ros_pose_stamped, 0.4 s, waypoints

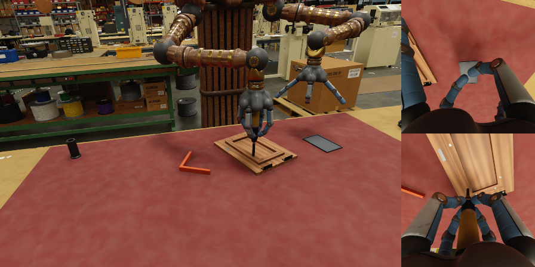R 757 -111 145, 2 1 -100, 71 70 2, 23, tips 0 -21 177, 23 0 177, 1 22 177, -20 2 178. L 568 231 170, 0 0 -100, -81 58 0, 5, tips 0 12 163, 146 0 157, 0 -12 163, -146 0 157. Base. Camera 1595 -454 589, -89 13 -44, 17 98 -5
right_pose: {position: {x: 0.7570, y: -0.1114, z: 0.1451}, orientation: {x: 0.388, y: 0.922, z: 0.008, w: 0.008}}
right_gripper: {position: 0.0234}
right_thumb: {thumb_x: 0.0000, thumb_y: -0.0210, thumb_z: 0.1772}
right_index: {index_x: 0.0226, index_y: 0.0002, index_z: 0.1774}
right_middle: {middle_x: 0.0009, middle_y: 0.0220, middle_z: 0.1772}
right_ring: {ring_x: -0.0202, ring_y: 0.0020, ring_z: 0.1777}
left_pose: {position: {x: 0.5677, y: 0.2311, z: 0.1698}, orientation: {x: 0.456, y: -0.890, z: 0.000, w: 0.001}}
left_gripper: {position: 0.0050}
left_thumb: {thumb_x: 0.0000, thumb_y: 0.0123, thumb_z: 0.1631}
left_index: {index_x: 0.1459, index_y: 0.0001, index_z: 0.1575}
left_middle: {middle_x: 0.0004, middle_y: -0.0123, middle_z: 0.1629}
left_ring: {ring_x: -0.1460, ring_y: 0.0000, ring_z: 0.1574}
base: {forward: 0.0000, left: 0.0000, turn_left: 0.000}

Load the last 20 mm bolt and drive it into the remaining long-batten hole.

right_pose: {position: {x: 0.7569, y: -0.1112, z: 0.1350}, orientation: {x: 0.388, y: 0.922, z: 0.009, w: 0.007}}
right_gripper: {position: 0.0089}
right_thumb: {thumb_x: 0.0000, thumb_y: 0.0040, thumb_z: 0.1622}
right_index: {index_x: -0.0134, index_y: 0.0002, index_z: 0.1534}
right_middle: {middle_x: -0.0001, middle_y: -0.0131, middle_z: 0.1532}
right_ring: {ring_x: 0.0158, ring_y: 0.0000, ring_z: 0.1527}
left_pose: {position: {x: 0.5682, y: 0.2309, z: 0.1698}, orientation: {x: 0.456, y: -0.890, z: 0.000, w: 0.002}}
left_gripper: {position: 0.0049}
left_thumb: {thumb_x: 0.0000, thumb_y: 0.0123, thumb_z: 0.1634}
left_index: {index_x: 0.1456, index_y: 0.0001, index_z: 0.1576}
left_middle: {middle_x: 0.0004, middle_y: -0.0121, middle_z: 0.1629}
left_ring: {ring_x: -0.1465, ring_y: 0.0000, ring_z: 0.1572}
base: {forward: 0.0001, left: -0.0001, turn_left: 0.000}
